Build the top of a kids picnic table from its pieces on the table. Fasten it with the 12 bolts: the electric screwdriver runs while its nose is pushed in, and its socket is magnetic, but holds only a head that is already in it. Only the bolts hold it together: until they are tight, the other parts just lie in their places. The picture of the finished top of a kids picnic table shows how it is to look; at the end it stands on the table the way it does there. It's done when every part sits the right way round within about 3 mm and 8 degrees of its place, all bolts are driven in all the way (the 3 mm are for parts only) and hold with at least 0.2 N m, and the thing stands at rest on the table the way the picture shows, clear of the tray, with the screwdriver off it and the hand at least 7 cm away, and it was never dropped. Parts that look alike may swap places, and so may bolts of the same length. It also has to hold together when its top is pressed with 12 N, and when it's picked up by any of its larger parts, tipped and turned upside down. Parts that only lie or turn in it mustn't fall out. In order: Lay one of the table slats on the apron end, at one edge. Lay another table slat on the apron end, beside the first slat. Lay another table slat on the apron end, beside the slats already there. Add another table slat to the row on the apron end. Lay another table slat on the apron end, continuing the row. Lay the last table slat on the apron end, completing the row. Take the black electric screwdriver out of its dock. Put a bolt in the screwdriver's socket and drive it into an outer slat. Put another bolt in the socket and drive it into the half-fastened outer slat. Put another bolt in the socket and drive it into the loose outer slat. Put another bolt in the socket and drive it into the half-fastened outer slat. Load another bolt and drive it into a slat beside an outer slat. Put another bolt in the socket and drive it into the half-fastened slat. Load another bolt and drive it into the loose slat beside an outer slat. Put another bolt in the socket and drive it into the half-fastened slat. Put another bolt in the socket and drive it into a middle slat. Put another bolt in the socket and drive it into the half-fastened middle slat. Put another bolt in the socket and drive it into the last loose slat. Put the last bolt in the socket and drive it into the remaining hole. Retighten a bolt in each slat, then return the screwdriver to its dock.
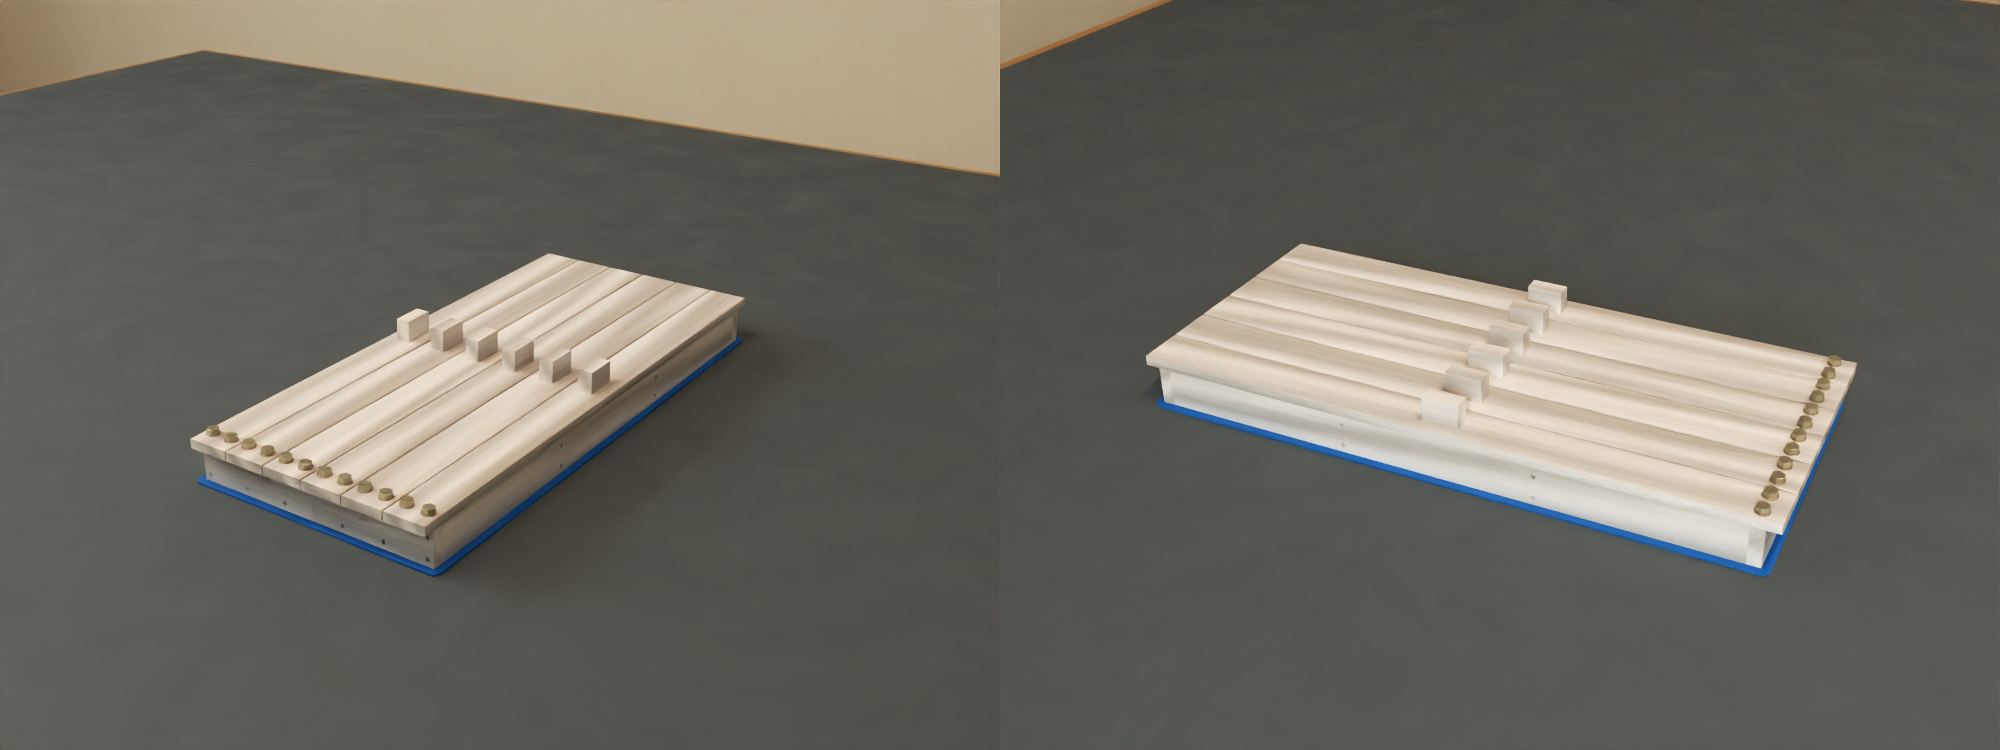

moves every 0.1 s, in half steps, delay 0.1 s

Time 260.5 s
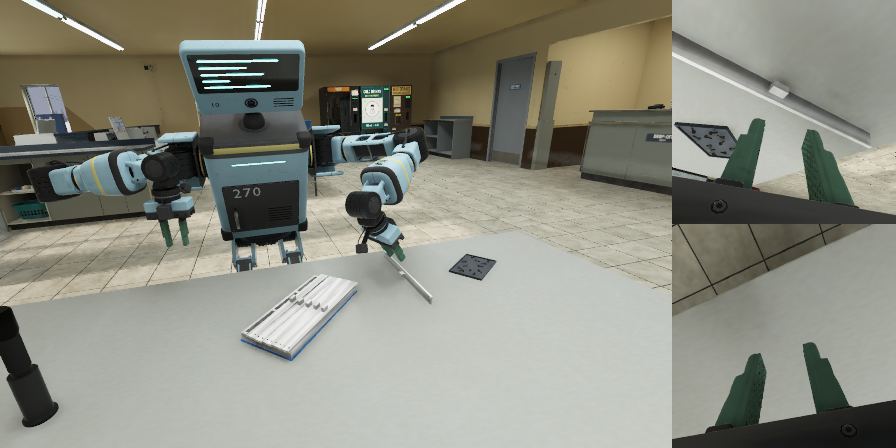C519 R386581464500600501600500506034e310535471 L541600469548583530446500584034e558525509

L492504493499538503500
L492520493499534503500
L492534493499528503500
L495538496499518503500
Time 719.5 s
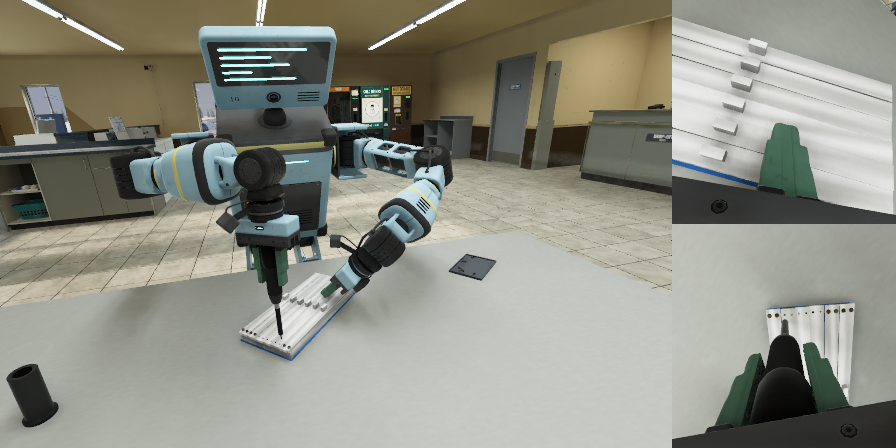C519 R466575391500600496407501537034e395525425 L488607434435570530543501590000e565536474

R497504495
R498504497
hold
R498502501
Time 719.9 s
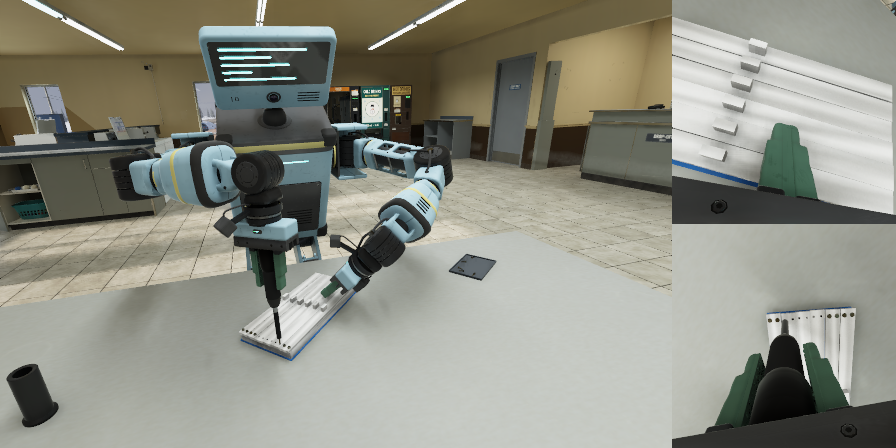C519 R465576390500600497407501537034e395526425 L488607434435570530543501590000e565536474

hold
R500502500
hold
R503502501
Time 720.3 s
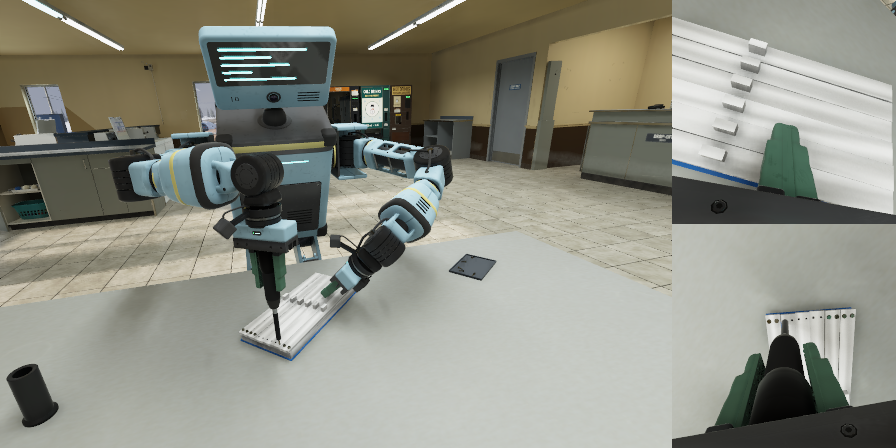C519 R465576390500600497407501537034e395526425 L488607434435570530543501590000e565536474

R503504501
R500500500
hold
hold
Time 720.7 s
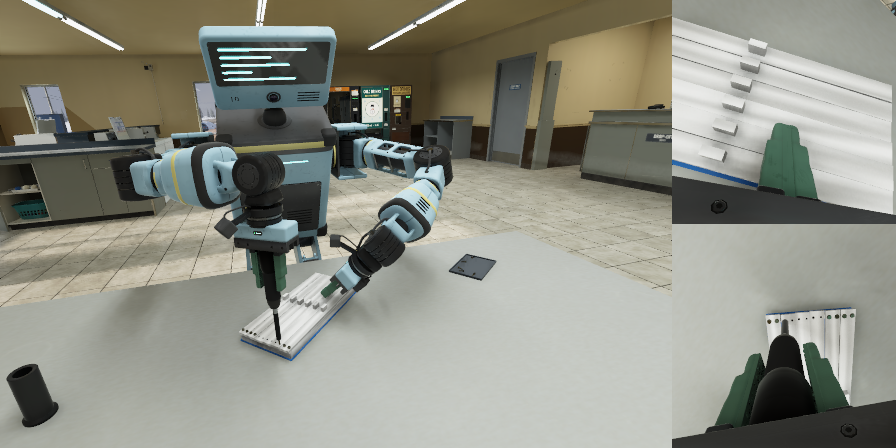C519 R465576390500600496407501537034e395526425 L488607434435570530543501590000e565536474

R501500502
hold
hold
hold
